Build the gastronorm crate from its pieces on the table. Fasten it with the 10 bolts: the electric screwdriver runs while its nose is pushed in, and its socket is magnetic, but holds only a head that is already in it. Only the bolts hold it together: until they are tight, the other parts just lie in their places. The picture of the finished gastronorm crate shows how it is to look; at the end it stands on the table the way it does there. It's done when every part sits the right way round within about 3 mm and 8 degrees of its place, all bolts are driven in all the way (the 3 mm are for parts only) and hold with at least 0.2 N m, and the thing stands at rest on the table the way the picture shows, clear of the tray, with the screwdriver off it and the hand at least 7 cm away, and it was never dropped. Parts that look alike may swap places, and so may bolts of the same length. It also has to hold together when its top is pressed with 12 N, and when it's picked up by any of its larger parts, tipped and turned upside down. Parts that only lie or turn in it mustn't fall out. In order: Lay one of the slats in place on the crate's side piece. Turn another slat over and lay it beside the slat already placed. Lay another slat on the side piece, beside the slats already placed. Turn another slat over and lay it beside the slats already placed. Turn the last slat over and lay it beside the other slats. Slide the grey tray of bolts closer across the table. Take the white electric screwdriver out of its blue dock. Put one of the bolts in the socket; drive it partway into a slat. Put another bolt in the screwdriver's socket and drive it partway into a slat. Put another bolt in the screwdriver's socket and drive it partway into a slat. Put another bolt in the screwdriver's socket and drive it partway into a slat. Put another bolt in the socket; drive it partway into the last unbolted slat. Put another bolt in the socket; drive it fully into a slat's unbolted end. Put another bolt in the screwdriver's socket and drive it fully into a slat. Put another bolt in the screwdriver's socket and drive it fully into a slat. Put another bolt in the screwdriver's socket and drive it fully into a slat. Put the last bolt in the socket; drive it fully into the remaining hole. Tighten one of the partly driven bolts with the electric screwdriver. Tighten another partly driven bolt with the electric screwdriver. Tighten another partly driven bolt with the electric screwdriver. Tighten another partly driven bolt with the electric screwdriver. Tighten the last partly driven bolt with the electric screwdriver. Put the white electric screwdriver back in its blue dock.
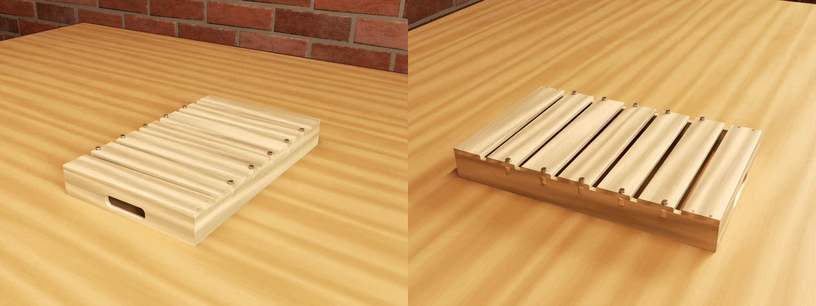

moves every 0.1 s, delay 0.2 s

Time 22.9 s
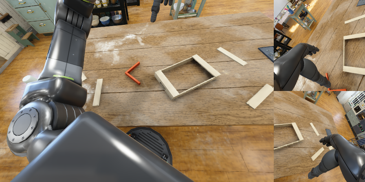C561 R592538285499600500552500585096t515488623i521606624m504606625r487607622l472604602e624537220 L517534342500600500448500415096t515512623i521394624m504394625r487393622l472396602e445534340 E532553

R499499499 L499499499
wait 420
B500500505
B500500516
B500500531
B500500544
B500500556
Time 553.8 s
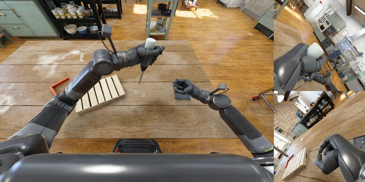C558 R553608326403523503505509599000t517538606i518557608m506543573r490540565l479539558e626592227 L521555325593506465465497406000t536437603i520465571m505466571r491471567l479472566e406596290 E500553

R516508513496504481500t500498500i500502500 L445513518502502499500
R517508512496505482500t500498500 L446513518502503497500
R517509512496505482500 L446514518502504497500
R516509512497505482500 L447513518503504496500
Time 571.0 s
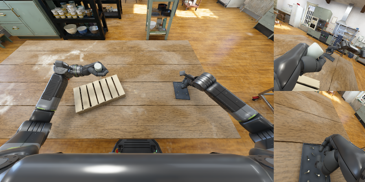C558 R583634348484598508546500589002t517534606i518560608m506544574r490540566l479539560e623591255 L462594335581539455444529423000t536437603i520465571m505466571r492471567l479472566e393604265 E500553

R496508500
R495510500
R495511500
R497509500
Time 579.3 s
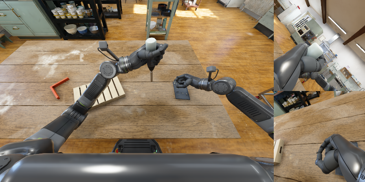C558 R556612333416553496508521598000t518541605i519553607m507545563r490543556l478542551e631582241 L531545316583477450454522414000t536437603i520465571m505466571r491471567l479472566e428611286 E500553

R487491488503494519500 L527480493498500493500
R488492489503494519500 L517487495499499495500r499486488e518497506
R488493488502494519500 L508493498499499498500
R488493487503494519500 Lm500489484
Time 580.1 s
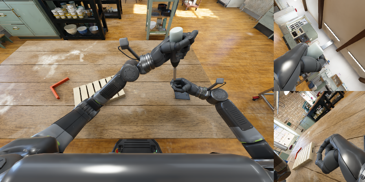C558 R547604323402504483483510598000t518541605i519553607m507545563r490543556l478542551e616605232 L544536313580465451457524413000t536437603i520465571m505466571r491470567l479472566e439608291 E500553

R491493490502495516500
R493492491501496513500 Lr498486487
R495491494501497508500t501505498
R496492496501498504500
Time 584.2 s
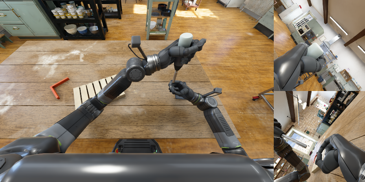C558 R543599318404479480480500598000t518541606i519554607m507545563r490543556l478542551e604615227 L553543312586482452455518413000t535437603i520465571m505466571r491470566l479472566e445607292 E500553

L508510496502500508500
L504509498
L501507499
L500505500
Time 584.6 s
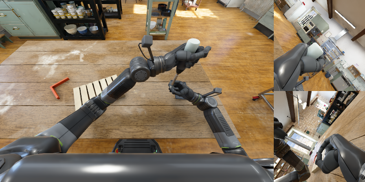C558 R543599318404479480480500598000t518541606i519554607m507545563r490543556l478542551e604615227 L558548311587492452454515413000t535437603i520465571m506466571r491470566l479472566e447607293 E500553

L500503499m500489485l499488480
L500501499
hold
R499498499 L499499500501500501500
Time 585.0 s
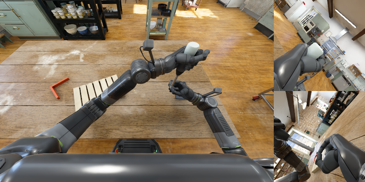C558 R543599318404479480480500598000t518541606i519554607m507545563r490543556l478542551e604615227 L558550311588492452454514413000t535437603i520465571m506466571r491470566l479472566e447607292 E500553

Lm499489484l498488481
hold
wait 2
Lr499486488
hold
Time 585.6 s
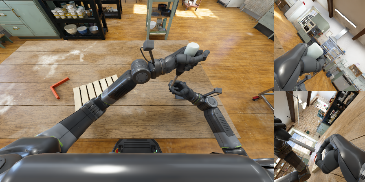C558 R543599318404479480480500598000t518541606i519554607m507545563r490543556l478542551e604615227 L558550311588493452454515413000t535437603i520465571m506466571r491470566l479472566e447607292 E500553

Ll499488481
hold
hold
hold
Lm500489484
Ll500487481
Lr498486488
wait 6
Lm501489485l499488481
hold
L499499499
L498500498l498488481
L497502498
L497503499m500489484
L498503499
L499502499
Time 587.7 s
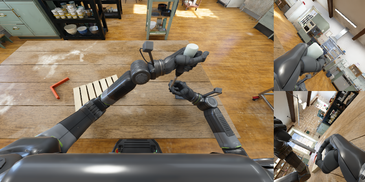C558 R543599318404479480480500598000t518541606i519554607m507545563r490543556l478542551e604615227 L558551310588493452454515413000t535437603i520465571m506466571r491470566l479472566e446608292 E500553

L499501499
hold
L499500500m499489484l499488481
R499499500
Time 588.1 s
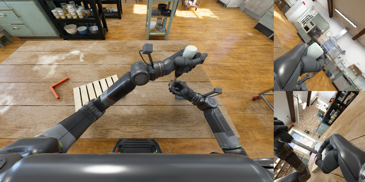C558 R543599318404479480480500598000t518541606i519553607m507545563r490543556l478542551e604615227 L558552310588493452454515413000t535437603i520465571m506466571r491470566l479472566e445608291 E500553

hold
L498498499
L498495499
L498493499
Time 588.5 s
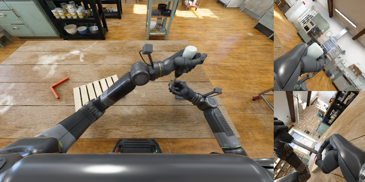C558 R543599318404479480480500598000t518541606i519554607m507545563r490543556l478542551e604615227 L558553310588493452454515413000t535437603i520465571m505466571r491470566l479472566e445608291 E500553

L499490499
L500488499l500487481
Rt500505497 L500488499
R500500500t500505497i501496498 L499492499
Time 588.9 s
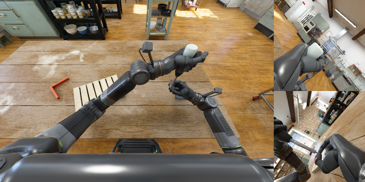C558 R543599318404479480480500598000t518542605i519552606m507545563r490543556l478542551e605615227 L558549310587492452454515413000t535437603i520465571m505466571r491470566l479472566e447608292 E500553

L498496500500499501500m500489485
L499499500500500501500
hold
L499499499
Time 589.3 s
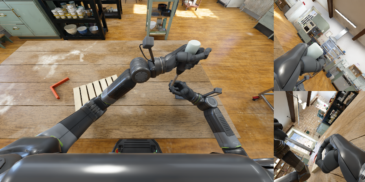C558 R543599318404479480480500598000t518542605i520552606m507545563r490543556l478542551e604615227 L558548310588493452454514412000t535437603i520465571m505466571r491470566l479472566e448607293 E500553

L499499499501500500500
hold
Ll499488481
hold
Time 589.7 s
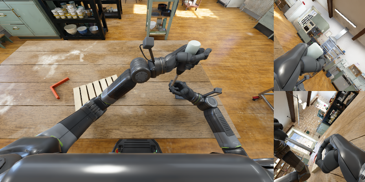C558 R543599318404479480480500598000t518542606i520552606m507545563r490543556l478542551e604615227 L558548310587493452454515413000t535437603i520465571m505466571r491470566l479472566e447607293 E500553

hold
Ll498488481
Lm501489484
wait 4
Lm500489484
Ll499488481
hold
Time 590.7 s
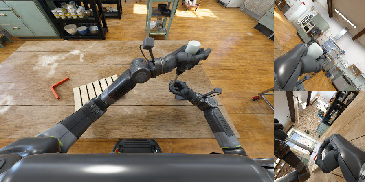C558 R543599318404479480480500598000t518542606i520552606m507545563r490543556l478542551e604615227 L558548310587493452454515413000t535437603i520465571m506466571r491470566l479472566e447607293 E500553

hold
hold
hold
Lm499489484
hold
Ll500487481
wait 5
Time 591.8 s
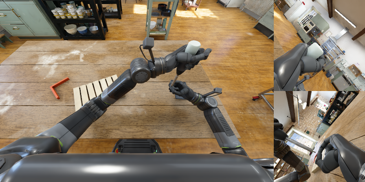C558 R543599318404479480480500598000t518542606i520552606m507545563r490543556l478542551e604615227 L558548310587493452454515413000t535437603i520465571m505466571r491470566l479472566e447607293 E500553

hold
Lm500489484l499488480
hold
Li502490484
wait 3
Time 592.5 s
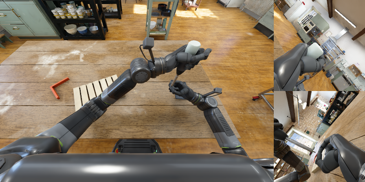C558 R543599318404479480480500598000t518542606i520552606m507545563r490543556l478542551e604615227 L558548310587493452454515413000t535437603i520465571m505466571r491470566l479472566e447607293 E500553

Ll498488481
hold
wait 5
Ll499487481
hold
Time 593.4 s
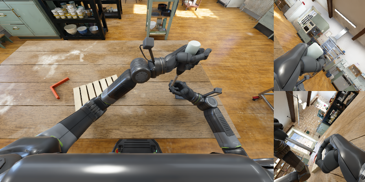C558 R543599318404479480480500598000t518542606i520552606m507545563r490543556l478542551e604615227 L558548310587493452454515413000t535437603i520465571m505466571r491470566l478472566e447607293 E500553

Lm501489484
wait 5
Lm500489485l499487481
hold
hold
hold
Lm499489484
hold
hold
Li502490483
hold
hold
hold
hold
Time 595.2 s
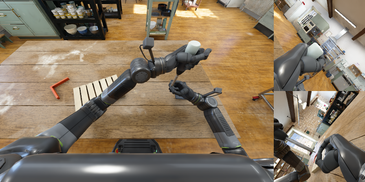C558 R543599318404479480480500598000t518542606i520552606m507545563r490543556l478542551e604615227 L558548310587493452454515413000t535437603i520465571m505466571r491470566l479472566e447607293 E500553

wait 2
L497498500
R500500500501500498500 L492499501500500501500m500489484
R502501501501500495500 L485501503499499501500
R506502502502500491500 L472504507498497502500e469497502
R510504503504499488500 L461506511498497502500e455494502
R514506505505499484500 L452507514498496503500
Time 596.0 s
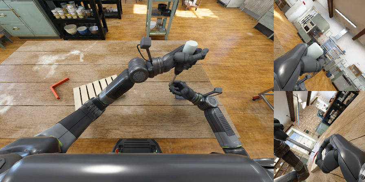C558 R544600319403483480480500598000t518542606i520552606m507545563r490543556l478542551e607613228 L554549311588492453454513412000t535437603i520465571m505466571r491470566l479472566e441607292 E500553

R517507506505499482500 L448508515497496503500
R519507506505499481500 L447509515497496504500e452498486
R519507505505499482500 L447509516498496503500
R519507504505499482500 L448509517500495503500
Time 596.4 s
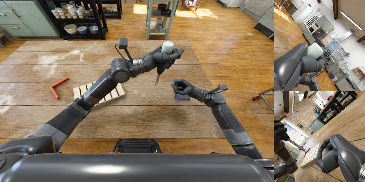C558 R550604321403507478478499598000t518542606i520552606m507545563r490543556l478542551e615606231 L535553317591494459460508409000t535437603i520465571m505466571r491470566l479472566e421606289 E500553

R518507504505499482500 L448509517501495503500
R518507504506499481500 L448509516502496503500l499488481
R517507504506499481500 L447509516502496503500
R516507503505498482500 L447509516503496502500
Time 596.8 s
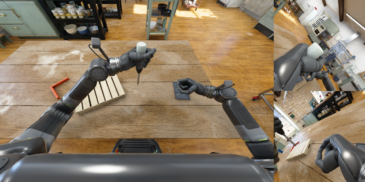C558 R559608323408533478476498597000t518542606i520552606m507545563r490543556l478542551e621598233 L514557325594497466466505406000t535437603i520465571m505466571r491470566l479472566e403602281 E500553

R515506503505498482500 L448510516503496502500
R514506503506499482500 L449510517503497501500
R513505503506499481500e513478503 L448510517504497500500m501489485
R511506503505499481500 L448511517504498500500
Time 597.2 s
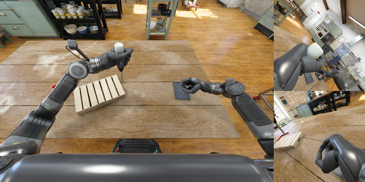C558 R566612324420557480473497596000t518542606i520552606m507545563r490543556l478542551e627591235 L493562332596500472472508404000t535437603i520465571m505466571r491470566l479472566e392601270 E500553

R510506504505500482500 L448511517503499499500
R509506504505500482500 L449511517502499498500i501490484
R508506504505500481500 L449512516502500498500
R507505505505500481500 L448513516501500498500m500489485
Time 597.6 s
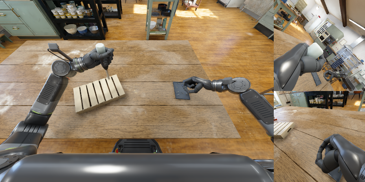C558 R572616326438577484472497596000t518542606i520552606m507545563r490543556l478542551e631583236 L472566339597500475475512404000t536437603i520465571m506466571r491470566l479472566e390604263 E500553

R507505505505501482500 L448512516501501497500
R506504504504501482500 L451513515500501497500
R506504504504501481500 L456513514500502497500
R506504505505502481500 L468514510500501498500m499489485
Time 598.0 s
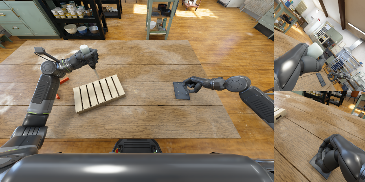C558 R576619328460591490472498596000t518542606i520552606m507545563r490543556l478542551e633577239 L451571346597496475476515404000t535437603i519464571m506466571r491470566l479472566e391605262 E500553

R506504505505502482500 L480514507500501499500
R504502504504502483500 L491512503
R503501503504501485500 L498510501
R502500503503501489500 L501507500
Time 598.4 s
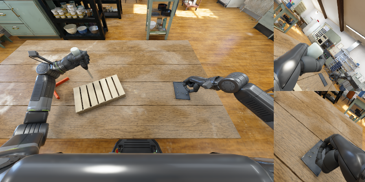C558 R579621330485599496474500596000t518542606i520552606m507545563r490543556l478542551e633578242 L439577349596493474475515404000t535437603i519464571m505466571r491470566l479472566e393605264 E500553

R502500502502501493500 L501504499
L500501499i502490484
L500500499
hold
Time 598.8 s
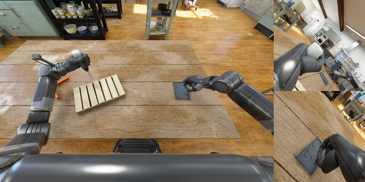C558 R581622332499600500475500597000t518542606i520552606m507545563r490543556l478542551e632580244 L439580350596493474475514404000t535437603i519464571m505466571r491470566l479472566e393606264 E500553

hold
hold
hold
Lm500489485
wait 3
L500499499500500500500
hold
hold
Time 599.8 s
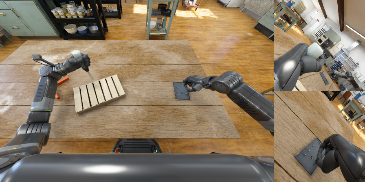C558 R581622332499600500475500597000t518542606i520552606m507545563r490543556l478542551e632580244 L439581350596493474475514404000t535437603i520464571m505466571r491470566l479472566e393606264 E500553

hold
L501499499
L501500499
L501502498
L501503498
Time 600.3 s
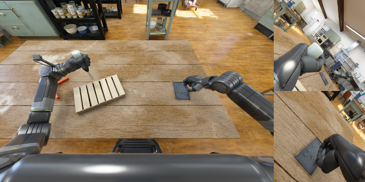C558 R581622332499600500475500597000t518542606i520552606m507545563r490543556l478542551e632580244 L439581350596492474475514404000t535437603i520464571m505466571r491470566l479472566e394606264 E500553

L501503498e498499498
L500502499
L499502499
L500501499
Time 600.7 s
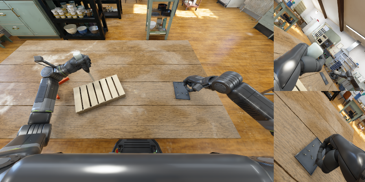C558 R581622332499600500475500597000t518542606i520552606m507545563r490543556l478542551e632580244 L440583349596492474475514404000t535437603i520464571m505466571r491470566l479472566e393606263 E500553

hold
hold
L500499499
hold
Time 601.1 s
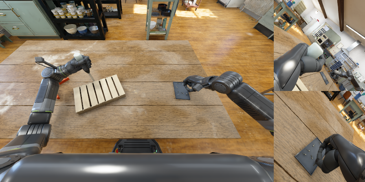C558 R581622332499600500475500597000t518542606i520552606m507545563r490543556l478542551e632580244 L440583349596492474475514404000t535437603i520464571m505466571r491470566l479472566e394606263 E500553

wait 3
L501499500l498488482
Li502491483
L501500499
L501500498m501489484
hold
L501499499
